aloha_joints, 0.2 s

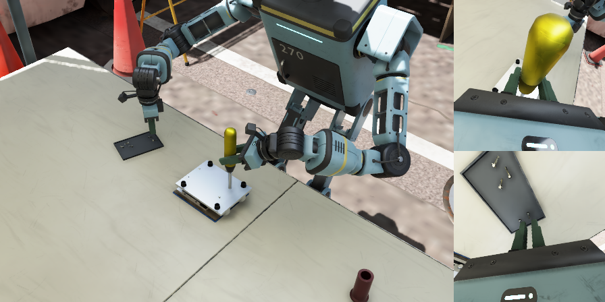R joints 66 45 -42 94 -122 100 68, 510 -329 42, 0 0 -100, -58 -81 0, 11. L joints 64 31 -39 104 -105 59 -28, 550 51 172, 30 -81 -51, -94 -35 -1, 35. Torso joints 419. Base. Camera 1340 746 1136, -56 -49 -67, -66 75 0
[1.118, 0.534, -0.673, 1.808, -1.829, 1.028, -0.485, 0.32, 1.151, 0.778, -0.734, 1.649, -2.137, 1.740, 1.188, 0.10, 0.419, 0.000, 0.000, 0.000]

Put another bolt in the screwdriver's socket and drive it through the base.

[1.117, 0.533, -0.678, 1.802, -1.832, 1.032, -0.487, 0.23, 1.152, 0.777, -0.734, 1.647, -2.137, 1.740, 1.188, 0.10, 0.418, 0.000, 0.000, 0.000]
